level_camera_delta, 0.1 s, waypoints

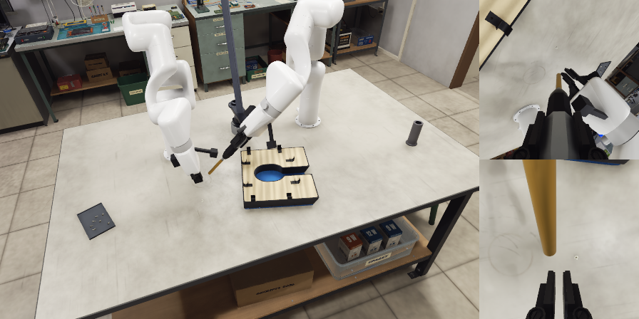R -204 814 891, 20 98 3, 14 1 -99, 8. L -37 680 918, -67 74 -7, -50 -52 -69, 29. Camera 923, -4 64 77, 100 6 0

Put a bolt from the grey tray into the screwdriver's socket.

R499500500500500501501 L513470494497527463471
